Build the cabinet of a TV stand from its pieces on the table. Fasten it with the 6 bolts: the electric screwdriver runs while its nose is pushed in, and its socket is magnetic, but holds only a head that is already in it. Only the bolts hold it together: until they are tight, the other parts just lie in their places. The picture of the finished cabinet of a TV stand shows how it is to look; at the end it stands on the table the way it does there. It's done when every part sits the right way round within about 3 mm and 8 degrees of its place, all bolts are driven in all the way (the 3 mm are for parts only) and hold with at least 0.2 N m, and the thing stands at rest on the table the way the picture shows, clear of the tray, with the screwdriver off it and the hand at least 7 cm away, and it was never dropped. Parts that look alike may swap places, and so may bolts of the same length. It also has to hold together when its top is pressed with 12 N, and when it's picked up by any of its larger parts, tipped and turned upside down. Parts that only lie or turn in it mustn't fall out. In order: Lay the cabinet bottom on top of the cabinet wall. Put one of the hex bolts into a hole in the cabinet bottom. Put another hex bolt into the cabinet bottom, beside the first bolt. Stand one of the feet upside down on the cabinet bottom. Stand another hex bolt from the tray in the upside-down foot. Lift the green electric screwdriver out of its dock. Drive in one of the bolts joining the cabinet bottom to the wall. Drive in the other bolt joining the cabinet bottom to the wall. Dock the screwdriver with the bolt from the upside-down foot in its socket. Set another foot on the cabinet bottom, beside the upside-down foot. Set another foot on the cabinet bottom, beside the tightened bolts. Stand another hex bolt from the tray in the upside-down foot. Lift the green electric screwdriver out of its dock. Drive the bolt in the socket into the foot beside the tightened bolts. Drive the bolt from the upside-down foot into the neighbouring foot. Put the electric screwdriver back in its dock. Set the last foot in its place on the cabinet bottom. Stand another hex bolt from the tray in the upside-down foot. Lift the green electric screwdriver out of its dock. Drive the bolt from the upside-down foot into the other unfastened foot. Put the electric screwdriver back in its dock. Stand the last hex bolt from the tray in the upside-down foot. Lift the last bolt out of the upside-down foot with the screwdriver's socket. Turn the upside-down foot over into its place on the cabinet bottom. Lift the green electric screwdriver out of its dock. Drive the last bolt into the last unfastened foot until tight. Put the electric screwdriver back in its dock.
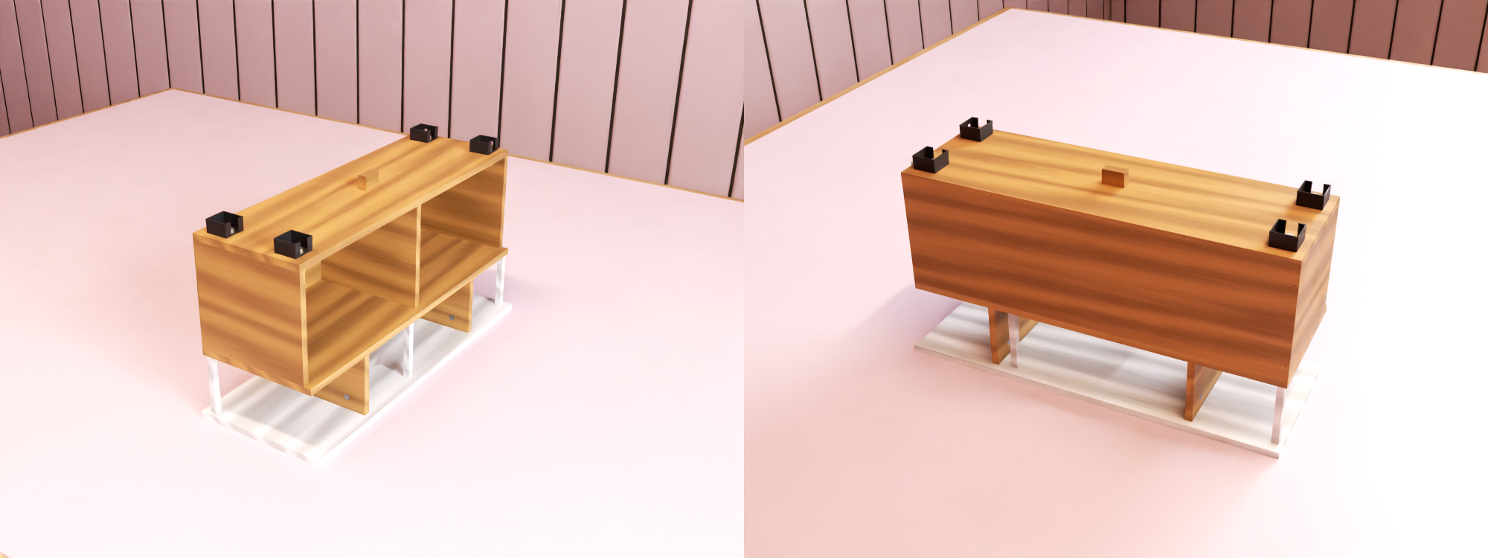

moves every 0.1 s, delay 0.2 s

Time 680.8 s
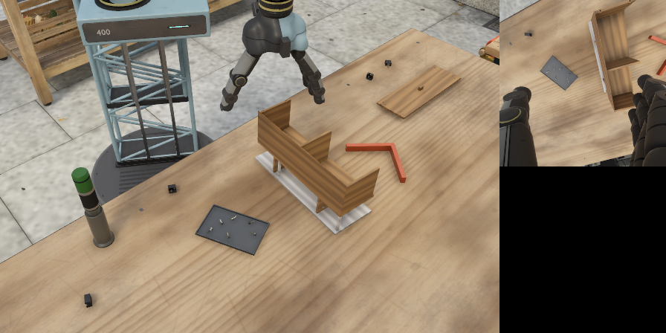C545 R519638447499600500594500533152t500408676i530590678m500590678r470590678e442515514

R486499489500503499500 B500500552
R484499486500504499500 B500500544
R483499484500504500500 B500500534
R482500481500504500500 B500500524
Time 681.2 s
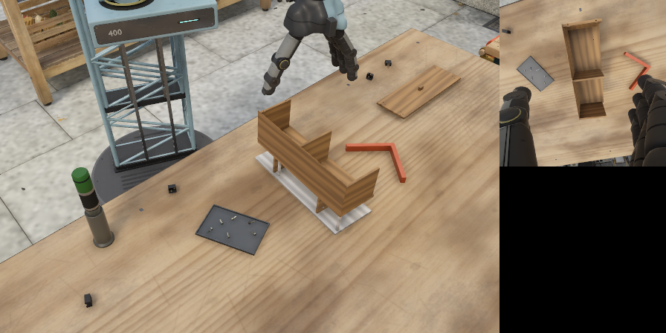C545 R534638461500600500590500544152t500408676i530590678m500590678r470590678e450514519

R480500479500505500500 B500500514
R478500479500505500500
R480500481500504500500
R485500485500503500500
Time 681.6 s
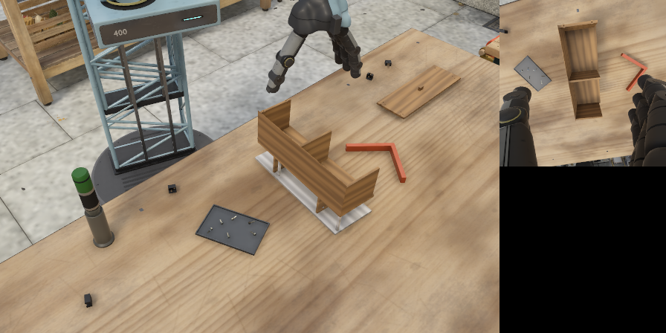C545 R532638459500600500591500542152t500408676i530590678m500590678r470590678e451514519

R491499491500502500500
hold
R498500499
hold
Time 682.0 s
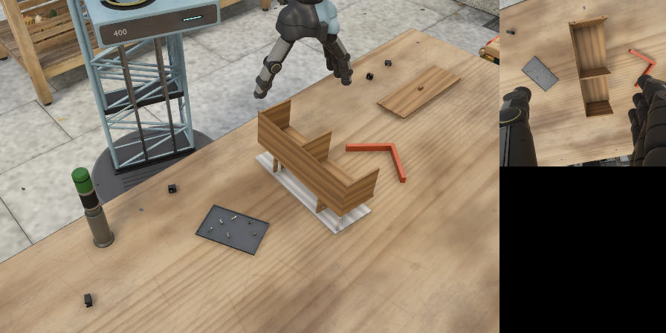C545 R528638454500600500592500540152t500408676i530590678m500590678r470590678e449514518

hold
hold
R501500501
R500500500
hold
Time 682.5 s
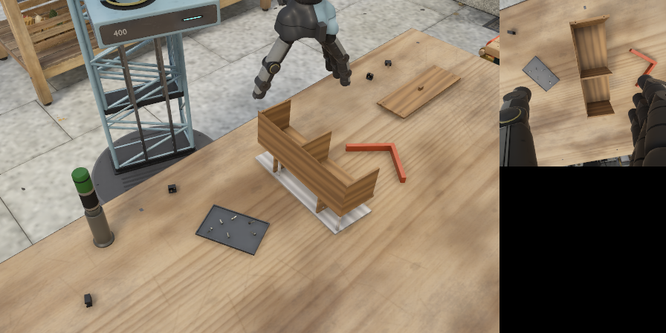C545 R528638454500600500592500539152t500408676i530590678m500590678r470590678e449514518

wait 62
Ri500501500r500501500
Ri500507497r500507497
Ri500517491r500517491
Ri500524487r500524487
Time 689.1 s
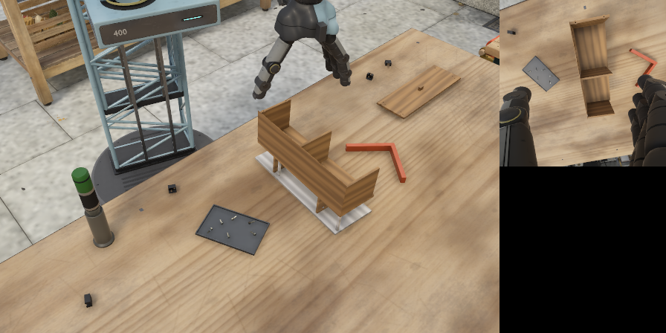C545 R528638454500600500592500539152t500408676i530591678m500590678r470591678e449514518

Ri500522487r500522487
Ri500518488r500518488
hold
Ri500506494r500506494
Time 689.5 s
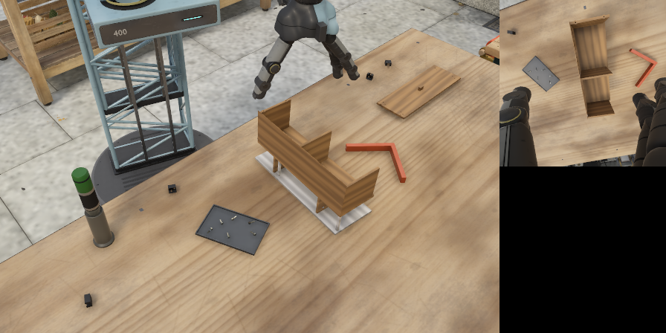C545 R528638454500600500592500539152t500407676i530616665m500590678r470616665e449514518

Ri500505496r500505496
hold
hold
hold
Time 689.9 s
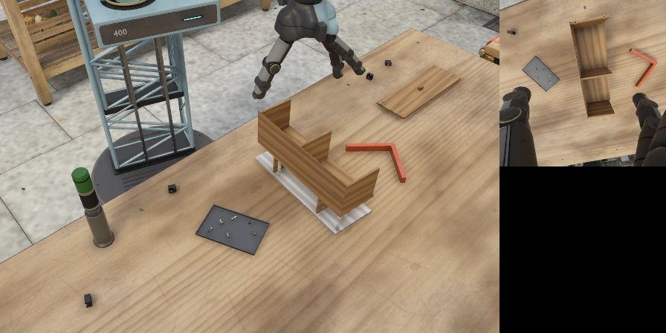C545 R528638454500600500592500539152t500407676i530625657m500590678r470625657e449514518

hold
R501499501t500503500m500497500
R503497503t500506500m500494500
R509499508t500509500m500491500
R517505517500498500500t500511500m500490500
R524512525500496500500t500510499m500489499
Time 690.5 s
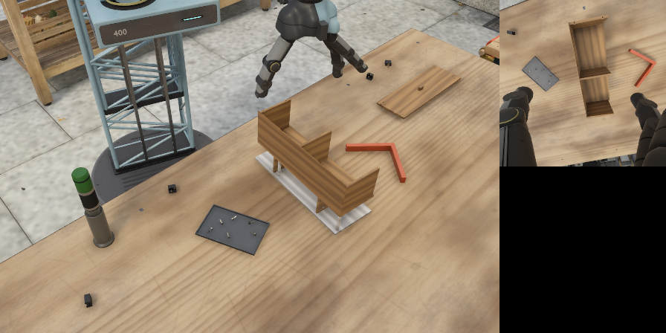C545 R529638456500600500592500539147t500413676i530625657m500584679r470625657e449514519

R530517530500493500500t500509499m500489499
R532519531500490500500t500507500m500490500
R533520530500487500500t500506500m500490500
R533518529500484500500t500506500m500489500
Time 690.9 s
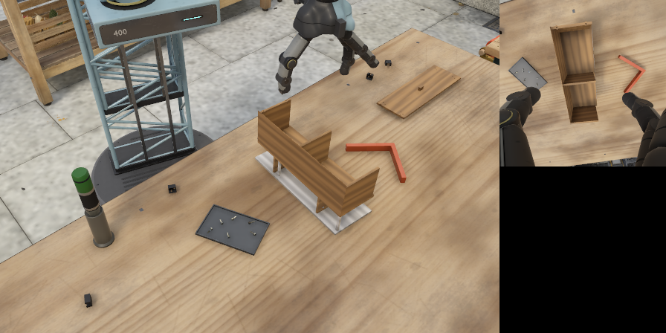C545 R540644467499600500588500548123t500424676i530625657m500570678r470625657e456516519

R531518529501482499500t500507500m500488500
R531518530501481499500t500508500m500488500
R530519530501481499500t500508499m500488500
R531518531500481499500t500509500m500488499
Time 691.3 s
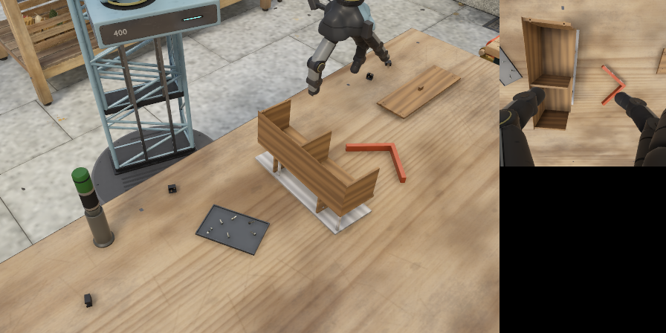C545 R554652478499600501574500568103t500431676i530625657m500557678r470625657e464521516

R531518530500481499500t500509500m500488494
R532518530500480500500t500509500m500488488
R532519529500481500500t500510500m500489485
R532520529500481499500t500510500m500490488
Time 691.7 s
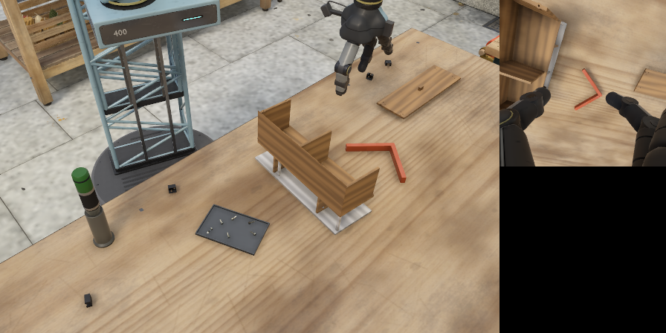C545 R565658489500600501555500583081t500439676i530625657m500544675r470625657e471525515

R532519529501481499500t500509498m500490493
R531519529501481499500t500510493m500490497
R531519529500481499500t500511488m500491499
R530519530500481499500t500511484
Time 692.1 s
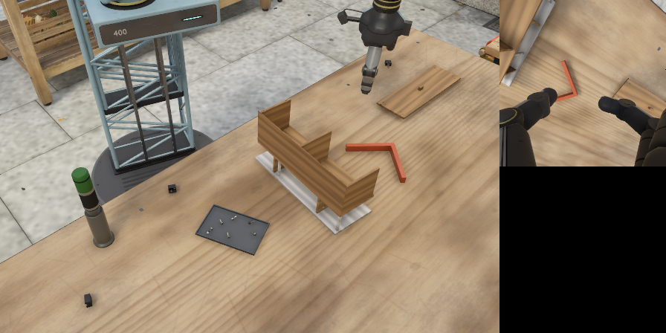C545 R580667502499600502527499596054t500452674i530625657m500529661r470625657e484535513

R530519530500481499500t500511487m500495500
R531520529500481499500t500510492m500496500
R530519528500481500500t500508497
R530519529501481500500t500506500
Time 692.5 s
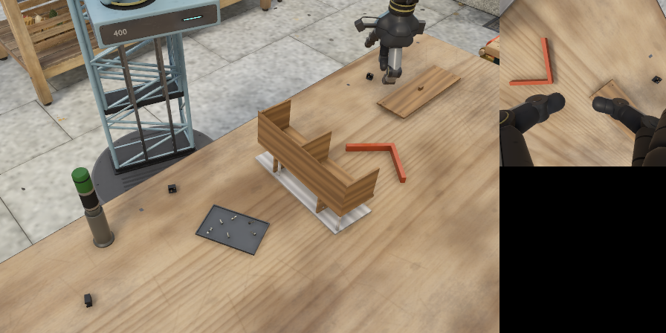C545 R591674513499600501503499600035t500464659i530625657m500523660r470625657e493542513

R531518529501481499500t500505501
R531519529500481499500t500506501
R532519530500481499500
R532521532500481499500t500505500
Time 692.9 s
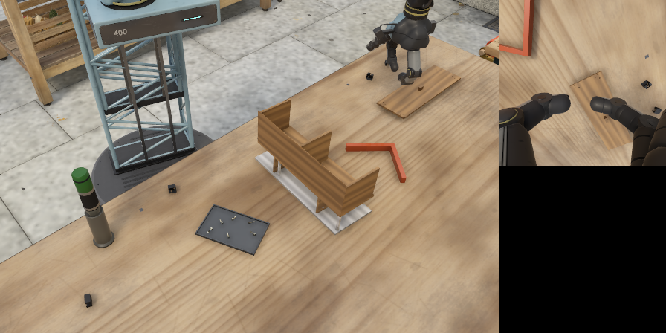C545 R606683526498600502472498596025t500472658i530625657m500521660r470625657e507557516

R531521530500481499500t500502499i500498501m500496498r500498501
R531520531500482499500t500504497i500495504m500490495r500495504
R531520530500484499500t500506496i500493506m500487493r500493506
R531522530500487499500t500501501i500502498m500503502r500502498
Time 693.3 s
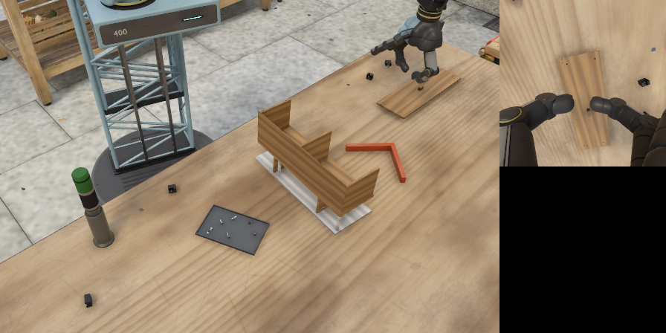C545 R619691539498600502447497585017t500477657i530623658m500517658r470623658e518571522

R529524527500490499500t500499502m500508504
R525524524500493499500
R518522517500496499500
R511518510
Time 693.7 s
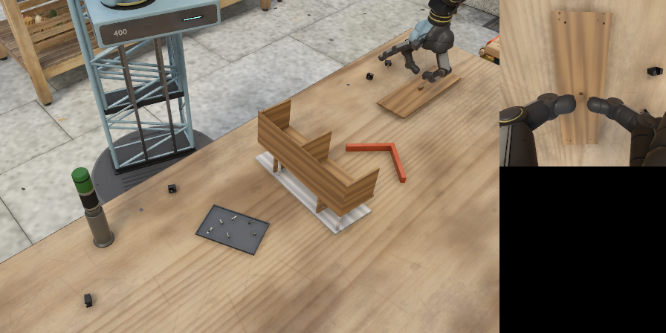C545 R630700549497600502435497576016t500478657i530623658m500518659r470623658e526582528

R505514504
R502510500
R500505499500500499500
hold
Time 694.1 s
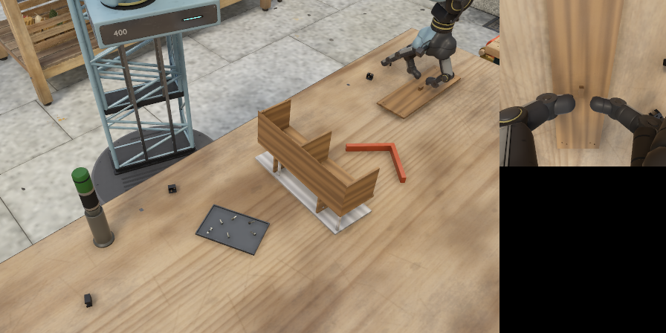C545 R634707553497600502434497575020t500477658i530624657m500520660r470624657e531592534

hold
hold
hold
hold
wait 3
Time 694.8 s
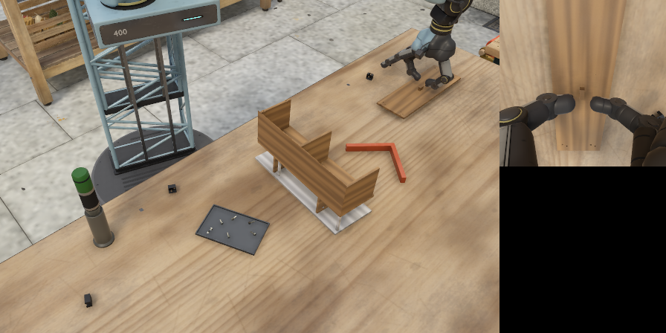C545 R634708553498600502434497575020t500477658i530624657m500520660r470624657e531592533

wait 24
R500500500
R500502500
R499504501
R498505501
R498505501
R499505500
R500505500
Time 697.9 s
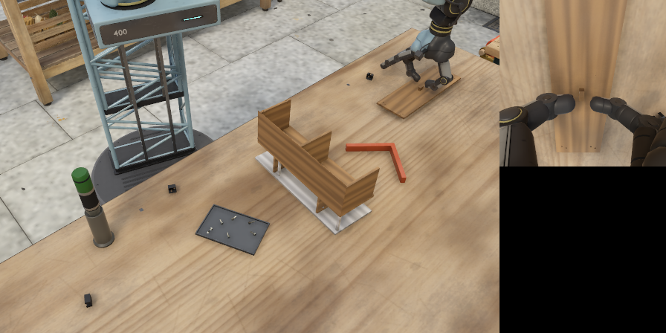C545 R634710553498600502434497575020t500477658i530624657m500520660r470624657e531593533

R500505500
R500505500
R500505500
R500505500
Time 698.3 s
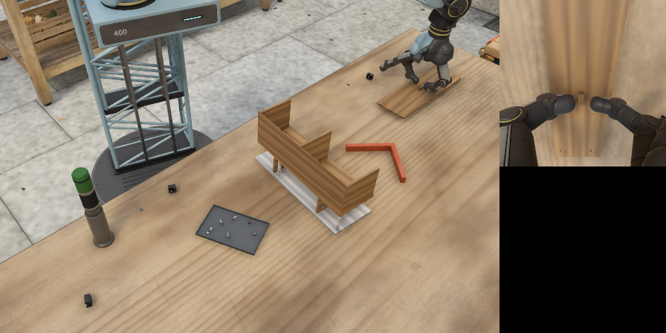C545 R634712553498600502434497575020t500477658i530624657m500520660r470624657e532595534

R500504501
R500503501
R500503500
R500503500
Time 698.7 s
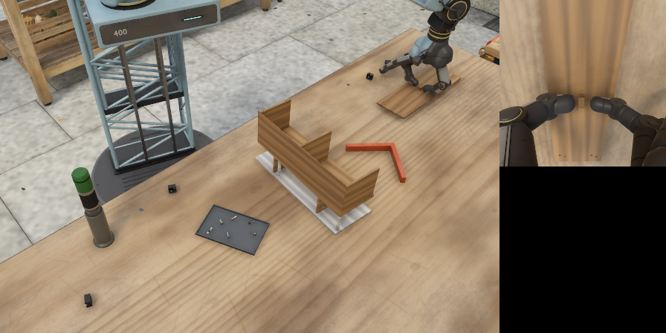C545 R634714553498600502434497575020t500477658i530624657m500520660r470624657e532596534

R500503500
R500499500
hold
hold
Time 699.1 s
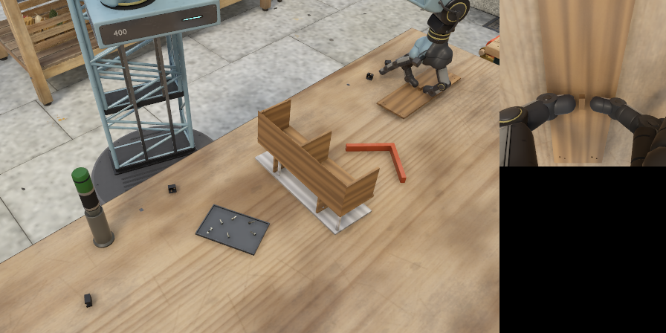C545 R634714553498600502434498575019t500478657i530624657m500520660r470624657e532596534

R499500500
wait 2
Rt500505500m500497500
Rt500506500m500495500
hold
Rt500504500m500495500
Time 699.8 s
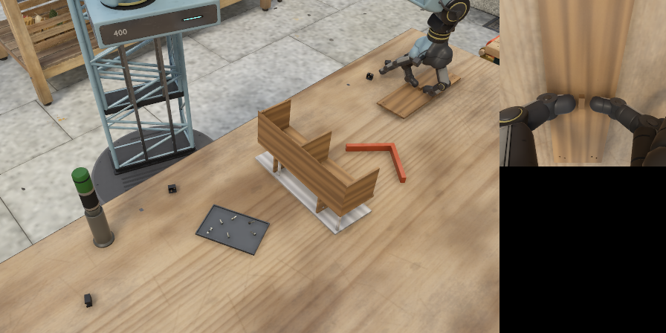C545 R634714553498600502434497575015t500480658i530624657m500518660r470624657e532596534

Rt500503500m500495500
Rt500498500m500495500
Rm500495500
Rm500495500
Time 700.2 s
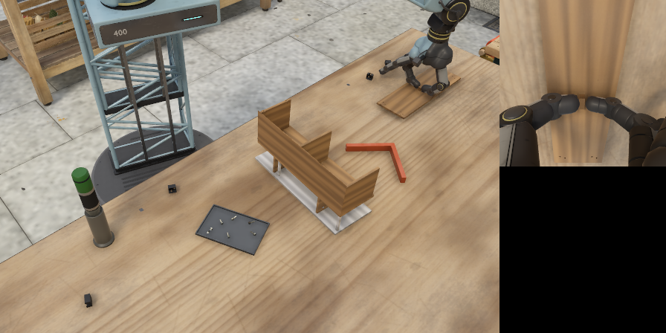C545 R634714553498600502434497575007t500483658i530624657m500513660r470624657e532596534

Rt500503499i500499501m500497498r500499501
Rt500509496i500497503m500489493r500496503
Rt500514493i500494505m500482487r500494505
R500498500t500514492i500492506m500481487r500492506
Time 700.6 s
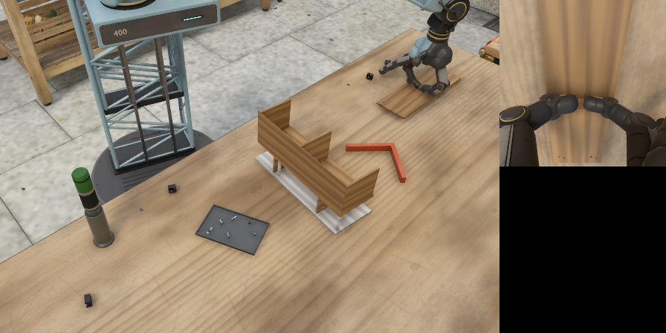C545 R634714553498600502434497575003t500483657i530624657m500509659r470624657e532596534

R500496500t500513493i500492506m500480487r500492506
R500495499i500492506r500492506
R499493499i500492505r500492505
R499491500i500492505r500492505
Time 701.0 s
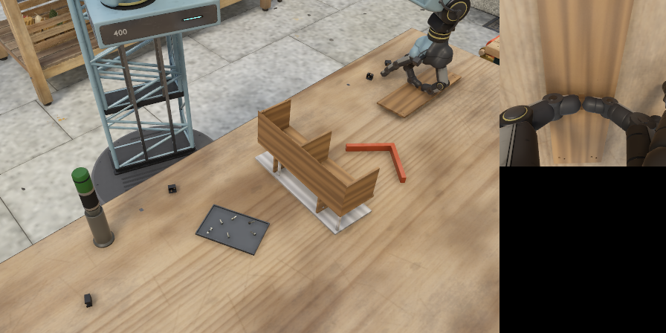C545 R634714553498600502434497575001t500485657i530615664m500509659r470615664e532596534

R499492500i500492505r500492505
Ri500493504r500494504
Ri500493504r500494504
R500500500i500493504r500494504
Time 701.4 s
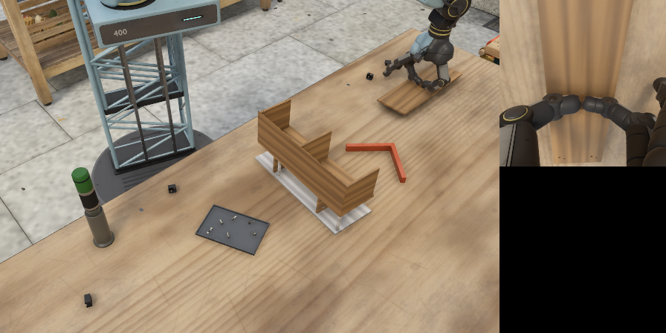C545 R634711553498600502434497575001t500485657i530607669m500509659r470606669e531594533

Rr500494504
Ri500495503r500493504
Ri500495503r500494503
hold
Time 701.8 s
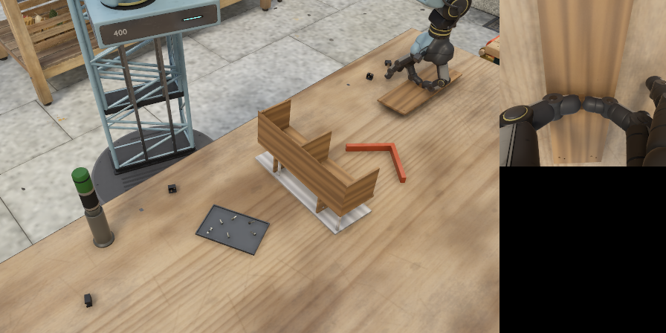C545 R634711553498600502434497575001t500485657i530599674m500509659r470599674e532594533

hold
hold
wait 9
R499495500
R498487500
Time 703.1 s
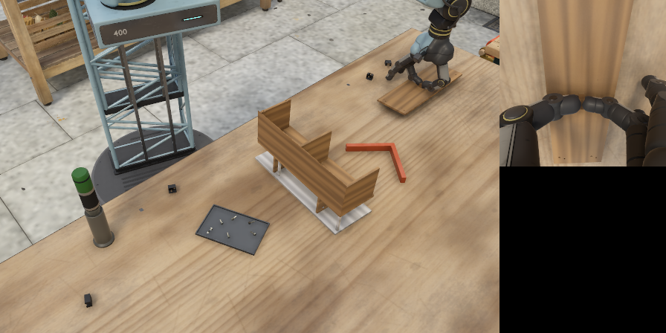C545 R634711553498600502434497575001t500485657i530595676m500509659r470595676e532594533

R493479495500501500500
R486474486500503500500
R478474476500506500500
R474476470501510500500
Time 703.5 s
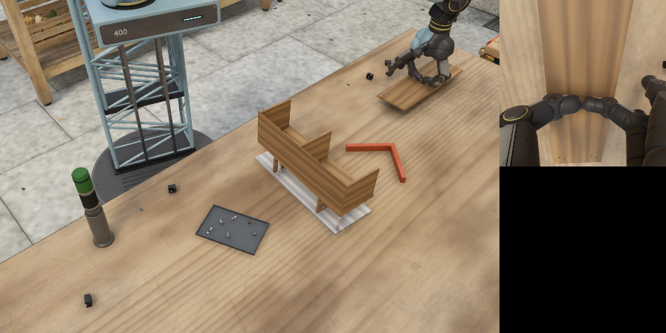C545 R631704550498600502435498576001t500485657i530595676m500509659r470595676e529587531

R472480468501513500500
R473483468501516501500
R473486470500517501500
R474487471501517501500
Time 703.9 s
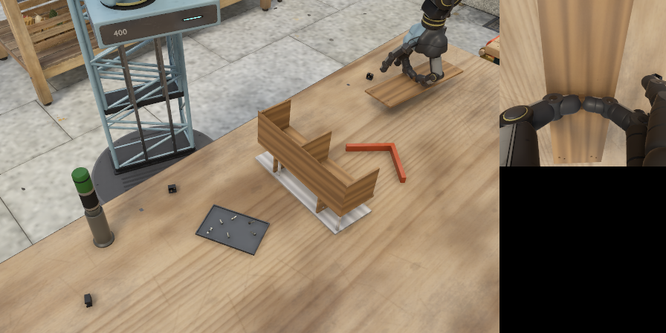C545 R622697540499600503446498584001t500485657i530595676m500509659r470595676e522576524

R474488472501517501500
R474488471501518500500
R474489471500518500500
R473489471500517501500
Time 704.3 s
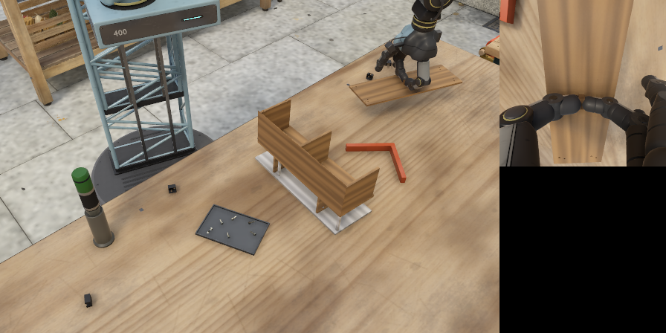C545 R611692528500600504469496595001t500485657i530595676m500509659r470595676e513565517

R473489470501517501500
R473488470501517500500
R473488470501517500500
R474488472501517501500
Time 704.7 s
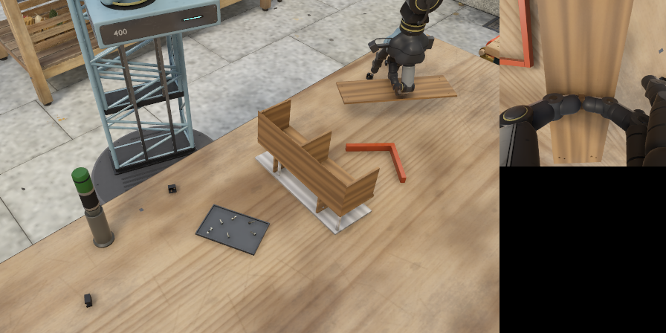C545 R599687514501600504497496600001t500485657i530595676m500509659r470595676e501554511

R475488473500518501500
R474488472500518501500
R474488471500517500500
R474488471501517500500
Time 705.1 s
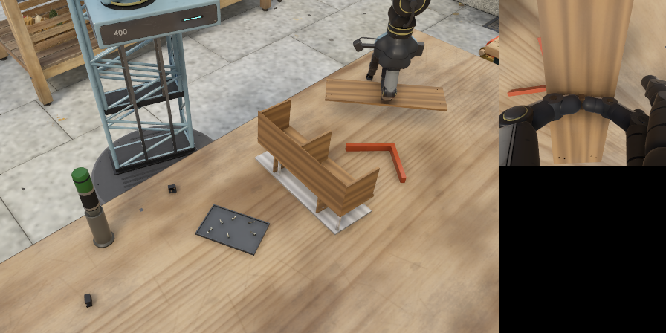C545 R589683505502600504519496598001t500485657i530595676m500509659r470595676e495548509

R473488472501517501500
R473488472501517501500
R473489472500517500500
R474488472500518500500
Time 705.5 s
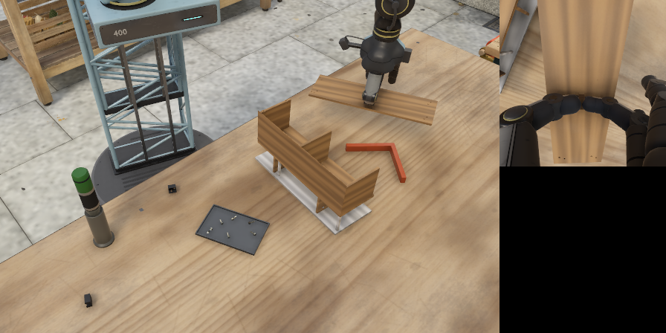C545 R578678493503600505543495590001t500485657i530595676m500509659r470595676e486541507

R473488472500518501500
R474488471501517501500
R473489470501516500500
R472489468500516500500
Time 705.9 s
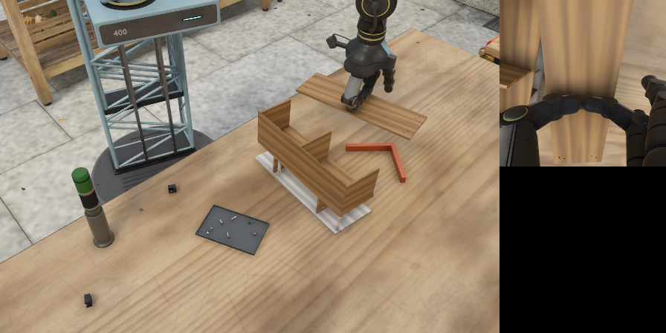C545 R566673480504600504566494575001t500485657i530595676m500509659r470595676e476534506

R471490467500514500500
R471491467500510501500
R473495471501506501500
R480500478500503500500
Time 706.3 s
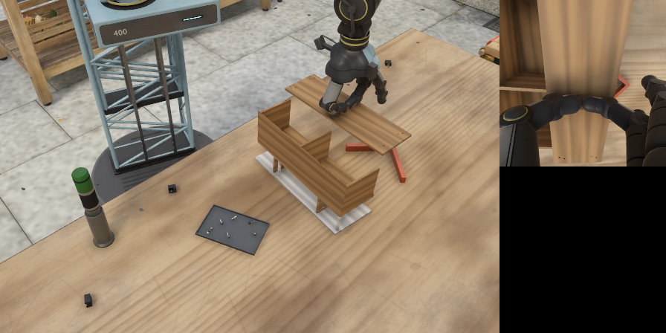C545 R554669467505600504579494560001t500485657i530595676m500509659r470595676e468530505

R488505487500501500500
R495507495
R499506499
hold
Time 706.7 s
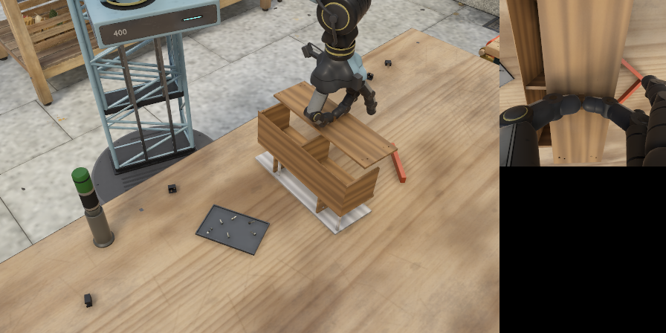C545 R549670461505600504581494558001t500485657i530595676m500509659r470595676e465530502

hold
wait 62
R498500499
R496502497
R493504495
